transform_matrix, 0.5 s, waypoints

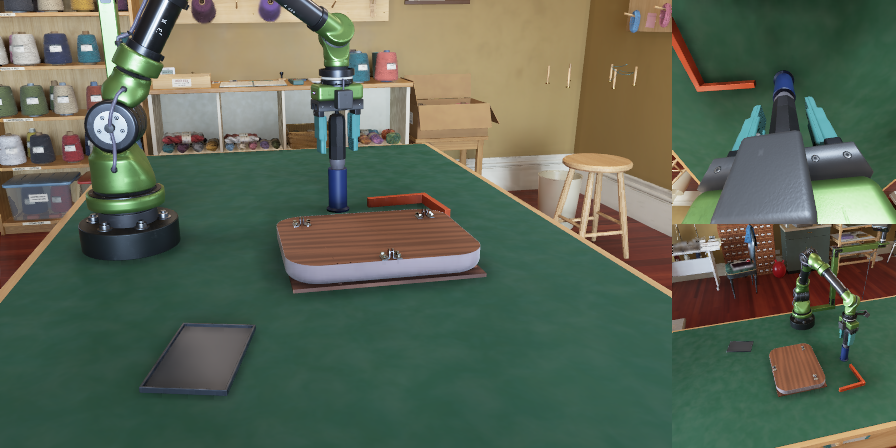R 398 130 137, 0 0 -100, -98 -21 0, 58. Camera 200 -1078 375, 15 94 -32, 99 -16 -1
matrix: 0.208 -0.978 0.000 0.398 -0.978 -0.208 0.001 0.130 -0.001 0.000 -1.000 0.137; gripper: 0.058

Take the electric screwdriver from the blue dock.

matrix: 0.209 -0.978 0.000 0.398 -0.978 -0.209 0.001 0.130 -0.001 0.000 -1.000 0.136; gripper: 0.016
